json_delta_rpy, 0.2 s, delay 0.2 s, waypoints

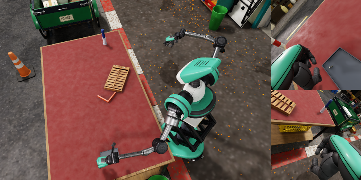R 540 -349 263, 0 0 -100, 97 26 0, 2, tips 18 34 106, 18 59 108, 6 43 74, -10 40 66, -21 39 59. L 266 809 53, 3 2 -100, -74 -67 -4, 2, tips 18 -34 106, 18 -60 108, 6 -43 74, -10 -40 66, -21 -39 60. Base. Camera -183 900 1579, 39 -41 -83, -74 -67 -2

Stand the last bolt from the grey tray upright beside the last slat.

{"right": {"position": {"x": -0.3, "y": -0.5, "z": -0.2}, "rotation": {"roll": 0.0, "pitch": -0.3, "yaw": -0.4}, "thumb": {"thumb_x": 0.1, "thumb_y": 0.7, "thumb_z": -0.3}, "middle": {"middle_x": 0.0, "middle_y": 0.0, "middle_z": -0.4}, "ring": {"ring_x": 0.0, "ring_y": 0.3, "ring_z": -0.9}, "little": {"little_x": 0.0, "little_y": 0.0, "little_z": -0.4}}, "left": {"position": {"x": 2.0, "y": -1.8, "z": -4.4}, "rotation": {"roll": -0.1, "pitch": 0.0, "yaw": -0.9}, "thumb": {"thumb_x": 0.0, "thumb_y": 0.4, "thumb_z": 0.1}, "index": {"index_x": 0.7, "index_y": 0.2, "index_z": 0.0}, "middle": {"middle_x": -0.1, "middle_y": 0.0, "middle_z": -0.3}, "ring": {"ring_x": -0.1, "ring_y": -0.1, "ring_z": -1.3}, "little": {"little_x": -0.4, "little_y": 0.3, "little_z": 0.1}}, "base": {"forward": -0.2, "left": 0.2, "turn_left": 0.0}}
